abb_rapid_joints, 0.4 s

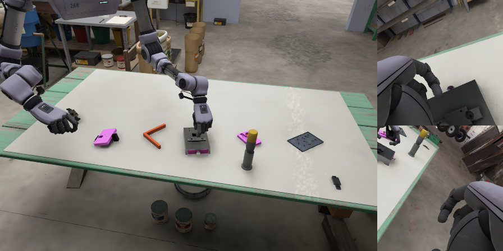R joints -12 25 120 48 -63 -29, 419 -270 217, 13 12 -98, 75 63 18, 22, tips 15 20 109, 23 72 110, 5 44 74, -11 40 66, -27 38 60. L joints 11 4 75 22 -54 -25, 530 251 76, -3 -7 -100, -95 32 0, 22, tips 16 -21 108, 23 -72 110, 5 -43 74, -11 -40 66, -27 -38 60. Torso joints 605. Base. Camera 1330 -357 827, -67 47 -58, 56 83 1
T_ROB_R: MoveAbsJ [-12.0,25.5,120.3,47.8,-63.3,-29.2], vmax, fine, tool0;
T_ROB_R: g_MoveTo 22.4;
T_ROB_R: Set_thumb [15.0,20.3,108.9];
T_ROB_R: Set_index [23.2,71.8,109.5];
T_ROB_R: Set_middle [5.0,43.6,73.9];
T_ROB_R: Set_ring [-11.3,40.0,65.8];
T_ROB_R: Set_little [-27.0,37.5,59.5];
T_ROB_L: MoveAbsJ [11.4,3.9,75.4,22.5,-54.0,-24.7], vmax, fine, tool0;
T_ROB_L: g_MoveTo 22.1;
T_ROB_L: Set_thumb [15.6,-20.7,108.4];
T_ROB_L: Set_index [23.2,-72.3,109.9];
T_ROB_L: Set_middle [5.0,-43.3,74.2];
T_ROB_L: Set_ring [-11.3,-40.4,66.0];
T_ROB_L: Set_little [-27.0,-37.6,59.6];
Set_torso [605.3];
Set_base [0.0,0.0,0.0];

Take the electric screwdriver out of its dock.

T_ROB_R: MoveAbsJ [-11.9,25.3,120.2,47.8,-63.4,-29.2], vmax, fine, tool0;
T_ROB_R: g_MoveTo 21.9;
T_ROB_R: Set_thumb [15.1,20.4,108.9];
T_ROB_R: Set_index [22.6,71.9,109.5];
T_ROB_R: Set_middle [5.0,43.6,74.0];
T_ROB_R: Set_ring [-11.6,40.8,65.1];
T_ROB_R: Set_little [-27.0,37.5,59.6];
T_ROB_L: MoveAbsJ [11.5,4.1,75.3,22.6,-54.0,-24.8], vmax, fine, tool0;
T_ROB_L: g_MoveTo 22.4;
T_ROB_L: Set_thumb [15.8,-20.7,108.7];
T_ROB_L: Set_index [23.2,-72.4,109.9];
T_ROB_L: Set_middle [5.0,-43.3,74.4];
T_ROB_L: Set_ring [-11.4,-40.4,66.1];
T_ROB_L: Set_little [-27.1,-37.6,59.8];
Set_base [5.4,8.7,0.0];
